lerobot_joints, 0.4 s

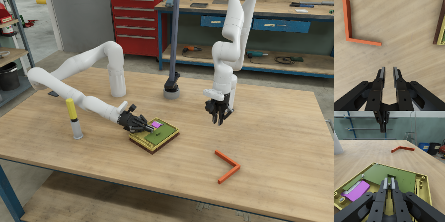R joints -40 100 -64 118 -10 4 123, 422 -7 54, 4 97 -26, 100 -4 1, 6. L joints -7 17 -12 120 6 42 17, 401 312 150, 2 0 -100, -44 -90 -1, 18. Camera 1350 345 812, -80 -22 -55, -26 96 -1
{"right_j1.pos": -40.1, "right_j2.pos": 99.6, "right_j3.pos": -64.3, "right_j4.pos": 118.2, "right_j5.pos": -10.1, "right_j6.pos": 4.3, "right_j7.pos": 123.1, "right_grip.pos": 7, "left_j1.pos": -6.9, "left_j2.pos": 17.5, "left_j3.pos": -12.3, "left_j4.pos": 119.8, "left_j5.pos": 5.7, "left_j6.pos": 42.5, "left_j7.pos": 17.0, "left_grip.pos": 21}

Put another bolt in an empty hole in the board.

{"right_j1.pos": -40.3, "right_j2.pos": 99.8, "right_j3.pos": -64.1, "right_j4.pos": 118.0, "right_j5.pos": -9.9, "right_j6.pos": 4.6, "right_j7.pos": 123.2, "right_grip.pos": 0, "left_j1.pos": -7.2, "left_j2.pos": 17.6, "left_j3.pos": -12.4, "left_j4.pos": 119.7, "left_j5.pos": 5.5, "left_j6.pos": 42.6, "left_j7.pos": 17.3, "left_grip.pos": 21}
